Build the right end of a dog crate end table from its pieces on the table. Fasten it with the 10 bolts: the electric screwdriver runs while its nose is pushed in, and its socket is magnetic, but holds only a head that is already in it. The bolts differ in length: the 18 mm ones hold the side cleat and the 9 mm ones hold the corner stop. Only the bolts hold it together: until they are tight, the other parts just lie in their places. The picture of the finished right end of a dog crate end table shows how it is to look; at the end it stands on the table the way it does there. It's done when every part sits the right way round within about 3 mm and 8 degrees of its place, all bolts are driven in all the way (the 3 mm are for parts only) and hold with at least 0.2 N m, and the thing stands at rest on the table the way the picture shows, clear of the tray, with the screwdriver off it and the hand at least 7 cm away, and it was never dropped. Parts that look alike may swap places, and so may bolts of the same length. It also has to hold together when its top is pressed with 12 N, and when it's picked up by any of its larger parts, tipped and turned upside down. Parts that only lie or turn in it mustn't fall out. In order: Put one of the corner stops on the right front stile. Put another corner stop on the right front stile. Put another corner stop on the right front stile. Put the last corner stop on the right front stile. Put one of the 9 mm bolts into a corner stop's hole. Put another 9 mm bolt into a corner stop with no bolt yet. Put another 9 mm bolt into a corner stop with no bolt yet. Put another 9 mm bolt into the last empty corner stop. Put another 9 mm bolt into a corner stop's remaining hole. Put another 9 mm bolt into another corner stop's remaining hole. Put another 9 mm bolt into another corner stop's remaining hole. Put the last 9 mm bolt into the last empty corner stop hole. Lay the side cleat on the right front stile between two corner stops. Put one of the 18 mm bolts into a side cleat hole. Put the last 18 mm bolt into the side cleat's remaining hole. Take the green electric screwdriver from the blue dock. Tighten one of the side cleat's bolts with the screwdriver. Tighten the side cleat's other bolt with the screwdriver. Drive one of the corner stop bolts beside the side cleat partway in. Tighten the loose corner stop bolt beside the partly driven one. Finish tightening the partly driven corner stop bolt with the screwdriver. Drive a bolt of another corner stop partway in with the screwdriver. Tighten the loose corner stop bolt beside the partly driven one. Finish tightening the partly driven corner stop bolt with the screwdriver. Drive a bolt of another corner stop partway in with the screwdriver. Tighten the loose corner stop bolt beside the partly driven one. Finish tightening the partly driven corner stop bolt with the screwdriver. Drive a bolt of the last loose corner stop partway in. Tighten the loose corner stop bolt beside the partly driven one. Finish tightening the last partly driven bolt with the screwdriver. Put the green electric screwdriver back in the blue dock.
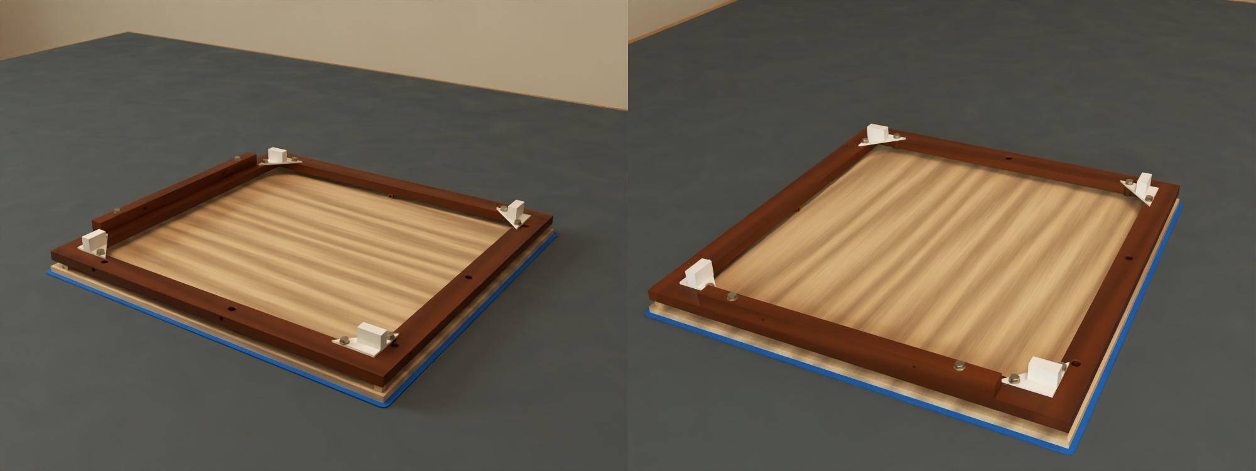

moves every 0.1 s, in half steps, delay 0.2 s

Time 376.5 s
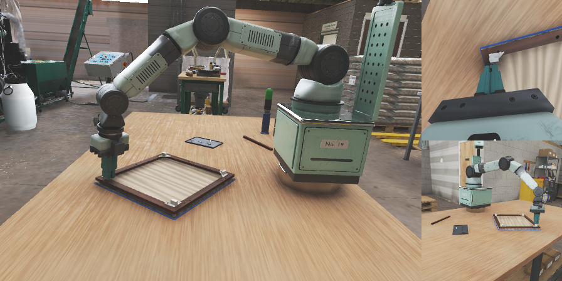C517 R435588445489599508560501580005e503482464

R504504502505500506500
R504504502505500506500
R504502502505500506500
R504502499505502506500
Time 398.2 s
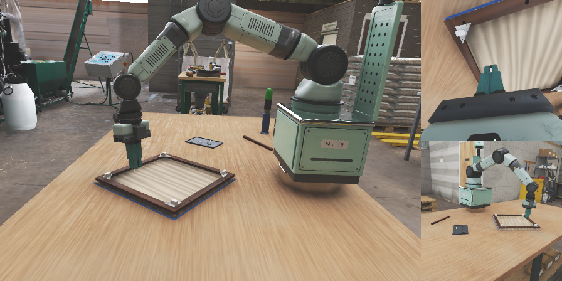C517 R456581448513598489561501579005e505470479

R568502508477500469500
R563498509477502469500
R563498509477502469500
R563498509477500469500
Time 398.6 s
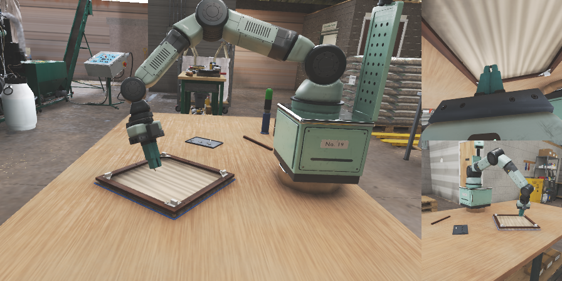C517 R471581449535590473561501579005e505473492

R565498511477500469500
R568496511477500469500
R563498509477500472500
R561502509478500474500
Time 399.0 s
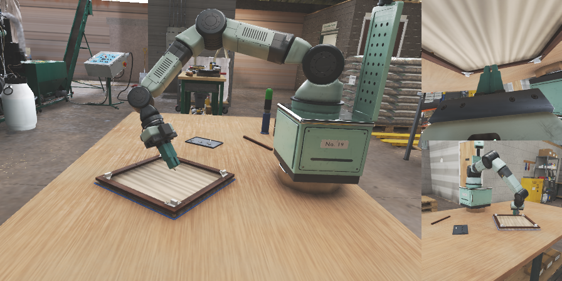C517 R485580452553574458562500579005e505479503

R546516506482500478500
R534534504488500484500
R518544502495500491500
R507542502499500496500
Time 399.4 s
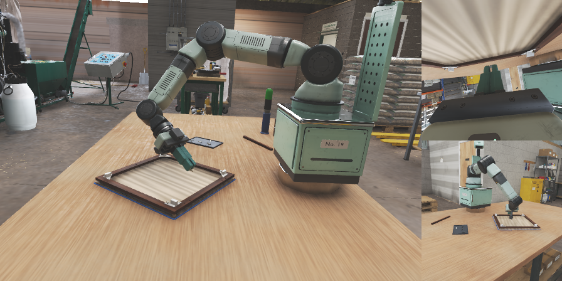C517 R496582453565556448562501579005e506488511

R501528501
hold
hold
R500500500
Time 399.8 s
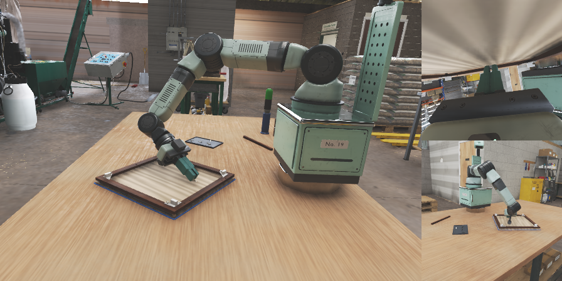C517 R498590454567553448562500579005e505497512

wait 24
R500502500
R500504500
R500504500
R499504499
R500504497499500501500
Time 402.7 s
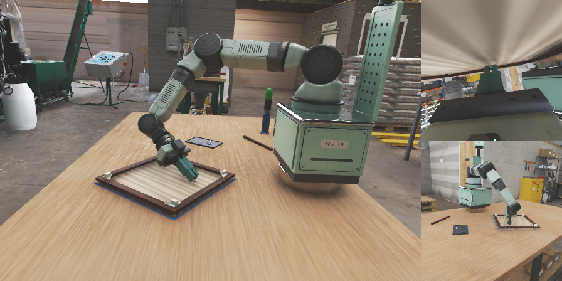C517 R498590454566554448562500579005e505497512

R501504499
hold
hold
hold
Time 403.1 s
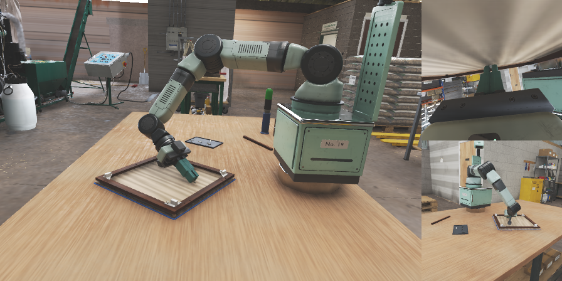C517 R498591453566554447562501579005e505498512

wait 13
R500500500500500500514
R500500500500500500507
hold
hold
hold
hold
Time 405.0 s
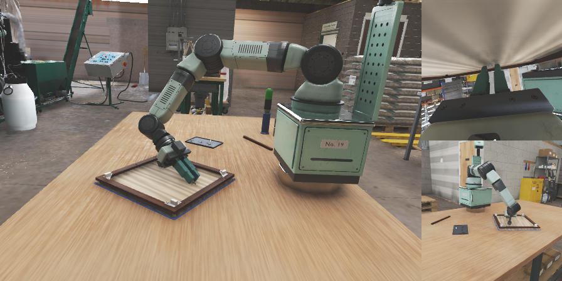C517 R498591453566554447562501579015e505498512

R500496500
R500486500501500501500
R500480500504500504500
R500484500509500513504
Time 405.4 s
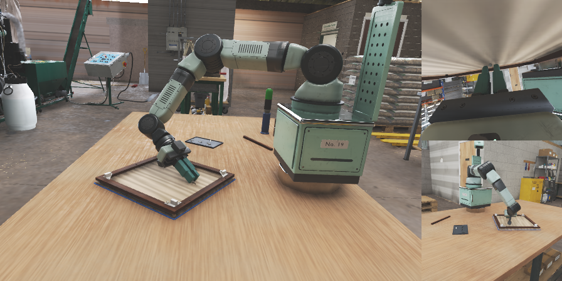C517 R498590453566554447562501579012e505498512

R500492500515500519500e503438486
R500494500520500525500
R499492499523500528500
R499490501523500531500
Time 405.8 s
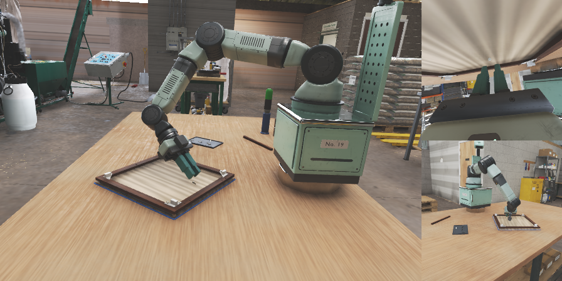C517 R498587453560565453562501579016e506488511

R499488499523500531500
R499488499524500529500
R499488501524500529503
R499488501524500529500
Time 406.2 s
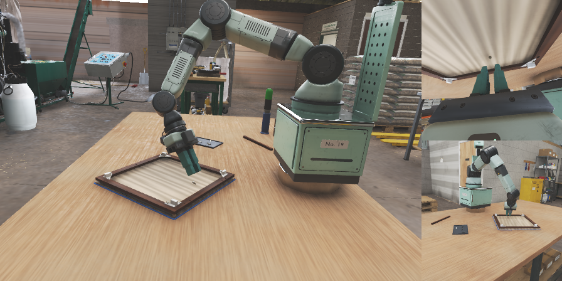C517 R498585453543584466562501579016e508471505

R499488501522500526500
R497490500516498520494
R497494500511500515500
hold
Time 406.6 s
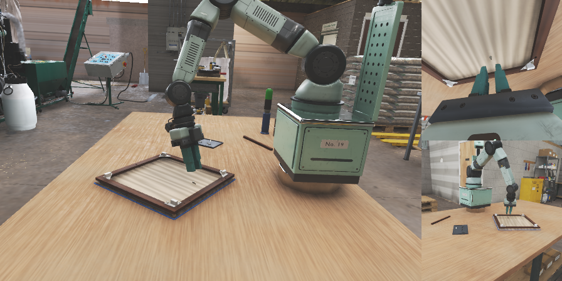C517 R497583453524595481562500579019e512456492

R500498500
hold
hold
hold
hold
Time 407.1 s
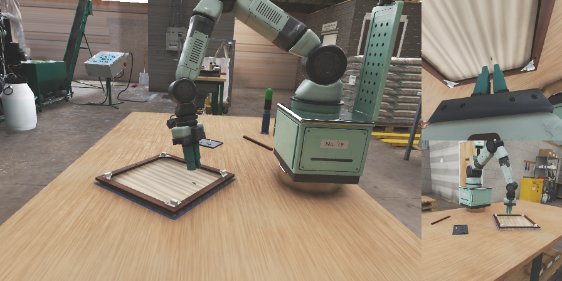C517 R497582453520597484562500579013e513452487

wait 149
R501500499496500496500
R503498497492500488500
R504496499485500481500
R503494500480500475500
R503494500478500474500
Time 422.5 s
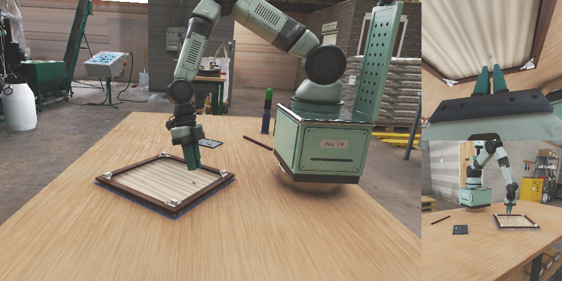C517 R498582453526594480562500579013e513454490

R503492497477500472500
R503492497478500471500
R503492500478500471500
R501490499477502472500
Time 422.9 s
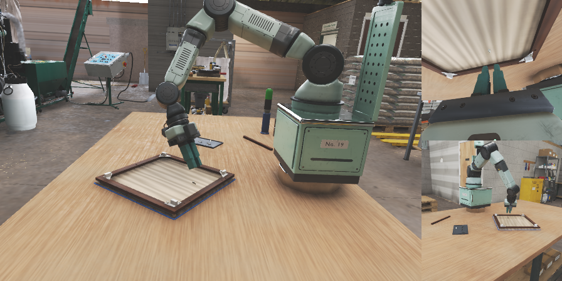C517 R498580453544583465562501579013e510464503

R500490500477504472500
R499494501478504474500
R497504503480504475500
R496520504486502483500
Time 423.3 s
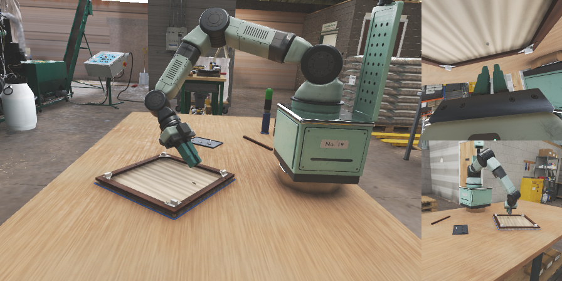C517 R499578453559565452563500578013e508477511

R497536503492502491500
R500528500
R500512500
hold
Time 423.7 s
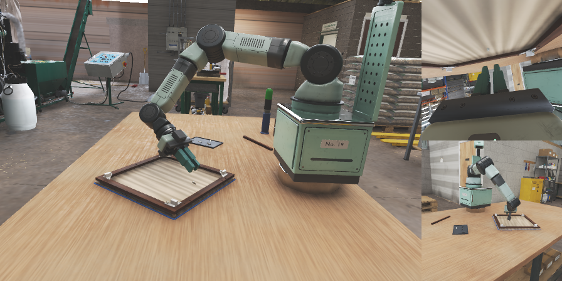C517 R498583453564553445565501576013e507490514

hold
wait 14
R500508500
R501524499
R504534496500498500500
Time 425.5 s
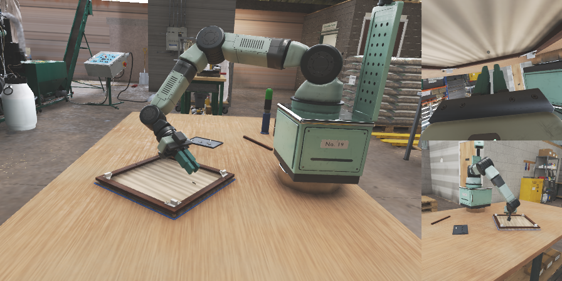C517 R498583453564554445565501576013e507491514

R504534496
R501526499
R501512501
hold
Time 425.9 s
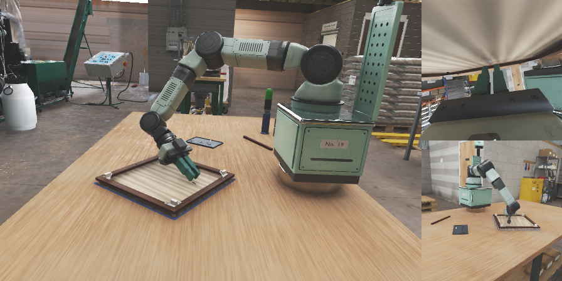C517 R498589453565554446564501577013e506496513

R500500500500500500487
R500500500
hold
hold
